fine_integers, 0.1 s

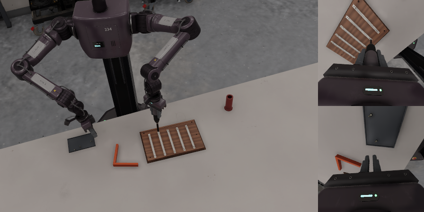R 480 -97 824, 17 29 -94, -92 -29 -25, 10. L 463 250 939, 1 0 -100, -65 -76 0, 31. Base. Camera 1642 324 2324, -66 -3 -75, 3 100 -7
48004,-9672,82420,-22855,16221,480,980,46325,24967,93866,29487,-10800,132,3146,0,0,0

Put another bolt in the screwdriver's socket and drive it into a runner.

48266,-10412,82153,-21262,20095,691,990,46336,24991,93876,29479,-10796,135,0,3,6,3
